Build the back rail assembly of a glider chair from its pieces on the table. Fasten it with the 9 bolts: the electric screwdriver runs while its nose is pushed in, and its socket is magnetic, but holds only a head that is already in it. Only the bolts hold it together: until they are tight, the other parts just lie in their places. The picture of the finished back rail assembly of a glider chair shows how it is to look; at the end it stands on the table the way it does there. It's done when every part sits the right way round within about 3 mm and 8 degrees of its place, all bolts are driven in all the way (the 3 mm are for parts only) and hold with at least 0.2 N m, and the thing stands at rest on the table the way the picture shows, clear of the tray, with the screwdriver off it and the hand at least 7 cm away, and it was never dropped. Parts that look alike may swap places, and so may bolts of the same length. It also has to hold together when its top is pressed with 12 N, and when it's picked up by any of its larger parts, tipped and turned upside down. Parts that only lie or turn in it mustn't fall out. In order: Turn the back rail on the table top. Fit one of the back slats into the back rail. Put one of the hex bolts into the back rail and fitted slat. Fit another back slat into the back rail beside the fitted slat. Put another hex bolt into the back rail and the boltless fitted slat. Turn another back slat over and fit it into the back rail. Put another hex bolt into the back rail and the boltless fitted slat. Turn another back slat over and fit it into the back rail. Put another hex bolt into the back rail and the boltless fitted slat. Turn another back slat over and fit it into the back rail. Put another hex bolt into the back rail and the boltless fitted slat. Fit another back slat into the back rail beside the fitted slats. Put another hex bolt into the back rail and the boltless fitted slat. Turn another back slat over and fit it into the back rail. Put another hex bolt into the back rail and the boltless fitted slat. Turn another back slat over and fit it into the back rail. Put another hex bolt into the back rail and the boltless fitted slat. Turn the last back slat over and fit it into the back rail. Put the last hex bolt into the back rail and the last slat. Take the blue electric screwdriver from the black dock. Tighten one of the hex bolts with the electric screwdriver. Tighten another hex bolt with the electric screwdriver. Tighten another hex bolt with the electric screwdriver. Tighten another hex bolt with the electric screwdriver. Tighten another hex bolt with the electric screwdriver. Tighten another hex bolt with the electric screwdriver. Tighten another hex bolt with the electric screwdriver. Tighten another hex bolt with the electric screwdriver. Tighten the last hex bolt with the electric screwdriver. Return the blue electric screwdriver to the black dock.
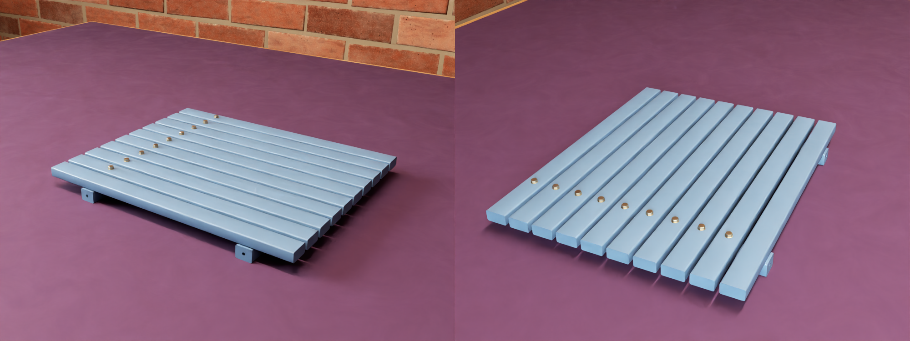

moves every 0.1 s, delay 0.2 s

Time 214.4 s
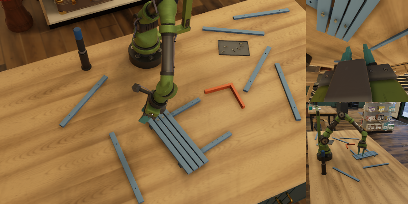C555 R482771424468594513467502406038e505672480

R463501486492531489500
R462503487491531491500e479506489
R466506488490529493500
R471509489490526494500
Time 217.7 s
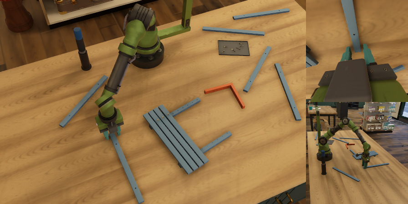C555 R455787414500600500409500459038e486682466

R500500499500500500497
hold
hold
hold
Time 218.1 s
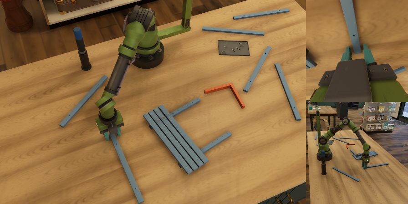C555 R455788414500600500409500460038e486683466

hold
R500500500500500500497
hold
R500500500500500500497
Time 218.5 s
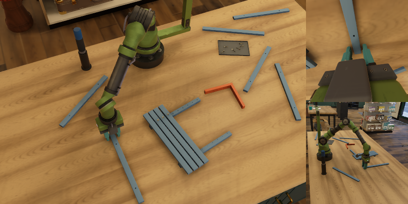C555 R455788414500600500409500459032e486683466

hold
R500500500500500500497
hold
R500500500500500500497
